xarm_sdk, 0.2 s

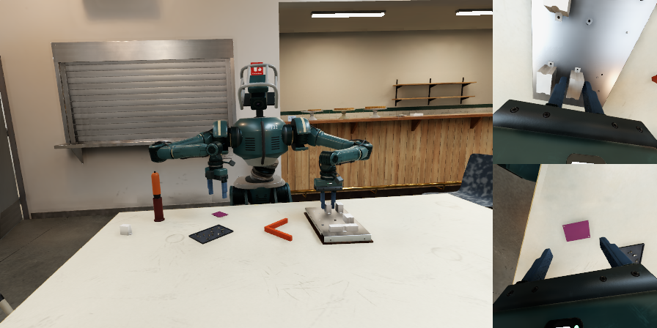R 292 -235 104, 0 1 -100, 76 64 0, 90. L 411 241 57, 0 0 -100, -6 -100 0, 31. Base. Camera 1567 -177 467, -98 6 -18, 7 100 -4
right.set_servo_cartesian([291.7, -235.5, 104.5, 179.8, -0.3, 130.2])
right.set_gripper_position(696)
left.set_servo_cartesian([411.1, 240.7, 57.1, -179.9, 0.1, -3.6])
left.set_gripper_position(240)
base.move(0.0, 0.0, 0.0)

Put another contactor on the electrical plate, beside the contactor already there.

right.set_servo_cartesian([292.6, -233.8, 80.8, 179.8, -0.3, 129.4])
left.set_servo_cartesian([411.2, 240.5, 56.9, -179.8, -0.2, -3.7])
left.set_gripper_position(262)
